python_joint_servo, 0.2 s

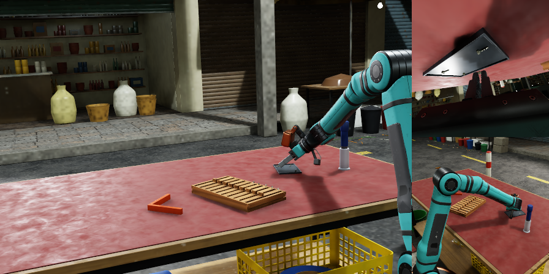R joints 19 14 110 67 42 -100, 842 -129 31, 64 43 -63, -55 84 1, 6. Base. Camera -666 1140 532, 85 -50 -19, -52 -85 -5
arm.servo_j([0.337, 0.250, 1.913, 1.161, 0.733, -1.737])
arm.gripper.move(0.006)
base.move(0.000, 0.000, 0.000)

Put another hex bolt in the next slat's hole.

arm.servo_j([0.256, 0.184, 1.931, 0.900, 0.571, -1.329])
arm.gripper.move(0.005)
